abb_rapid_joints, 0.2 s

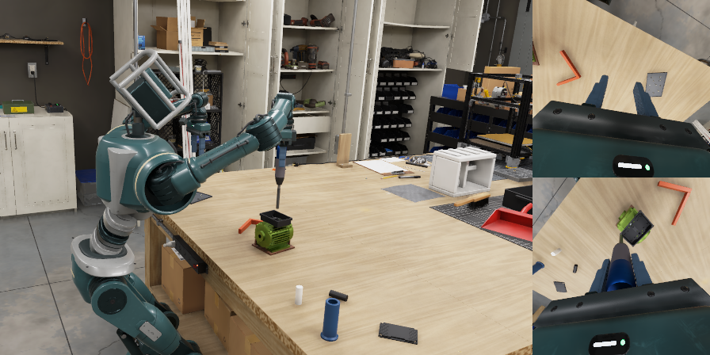R joints 123 21 -103 73 -61 98 -105, 501 -101 345, 0 0 -100, 41 91 0, 35. L joints 100 71 -72 112 -76 114 -125, 372 340 289, 0 1 -100, -17 99 1, 45. Torso joints 327. Base. Camera -424 -1597 795, 48 83 -28, 87 -49 6
T_ROB_R: MoveAbsJ [122.7,20.7,-102.9,73.2,-60.7,98.5,-104.6], vmax, fine, tool0;
T_ROB_R: g_MoveTo 35.0;
T_ROB_L: MoveAbsJ [100.2,71.3,-71.9,112.5,-75.8,114.1,-125.3], vmax, fine, tool0;
T_ROB_L: g_MoveTo 45.4;
Set_torso [327.3];
Set_base [0.0,0.0,0.0];

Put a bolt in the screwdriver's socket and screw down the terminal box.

T_ROB_R: MoveAbsJ [121.1,12.9,-101.5,64.2,-61.0,99.7,-107.7], vmax, fine, tool0;
T_ROB_R: g_MoveTo 0.1;
T_ROB_L: MoveAbsJ [100.2,71.3,-71.9,112.5,-75.7,114.1,-125.3], vmax, fine, tool0;
